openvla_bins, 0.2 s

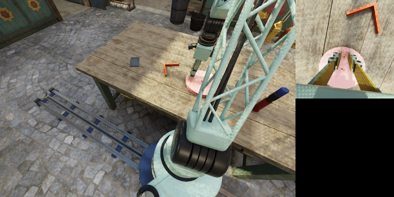R 316 -171 825, 0 56 83, 38 -76 52, 29. Base. Camera 663, 0 -56 -83

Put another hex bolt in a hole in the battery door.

127 129 130 128 125 124 21 128 128 128
